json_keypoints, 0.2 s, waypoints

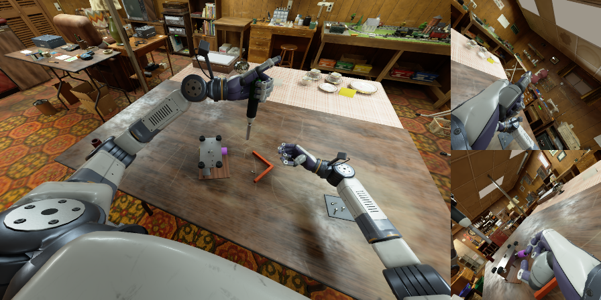R 566 -21 156, -42 90 -13, 90 43 6, 7, tips 17 31 106, 18 62 108, 7 44 73, -10 40 66, -21 40 58. L 523 44 444, -25 -97 -3, -97 25 -3, 0, tips 66 -95 79, 22 -35 64, 5 -33 67, -11 -32 66, -28 -42 73. Base. Head 22 49. Camera 122 29 651, 60 24 -76, 37 -93 0
{"right": {"points": [617.0, -128.7, 172.0, 554.0, -27.0, 155.4, 578.1, -15.4, 157.0], "thumb": [17.5, 31.1, 106.5], "index": [17.8, 62.4, 107.8], "middle": [6.6, 43.5, 73.2], "ring": [-9.8, 39.9, 65.7], "little": [-21.4, 39.7, 58.0]}, "left": {"points": [553.7, 159.6, 447.2, 513.6, 46.1, 443.6, 533.0, 41.0, 444.2], "thumb": [65.6, -95.1, 79.4], "index": [22.2, -35.1, 63.8], "middle": [4.8, -33.1, 66.5], "ring": [-11.0, -32.2, 66.2], "little": [-28.4, -41.6, 73.3]}, "base": [0.0, 0.0, 0.000], "head": [0.384, 0.862]}

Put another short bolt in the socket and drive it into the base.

{"right": {"points": [620.3, -120.6, 187.1, 557.1, -24.1, 151.1, 580.8, -11.6, 153.3], "thumb": [17.8, 31.1, 106.6], "index": [18.2, 62.1, 107.7], "middle": [6.5, 43.9, 73.1], "ring": [-9.9, 40.0, 65.1], "little": [-21.3, 39.7, 58.8]}, "left": {"points": [548.8, 200.2, 448.0, 507.9, 87.0, 443.6, 527.2, 81.8, 444.1], "thumb": [64.1, -96.0, 79.6], "index": [22.0, -38.7, 59.1], "middle": [4.8, -37.8, 60.6], "ring": [-11.3, -35.5, 61.7], "little": [-28.5, -42.5, 72.3]}, "base": [0.0, -0.2, -0.001], "head": [0.382, 0.862]}
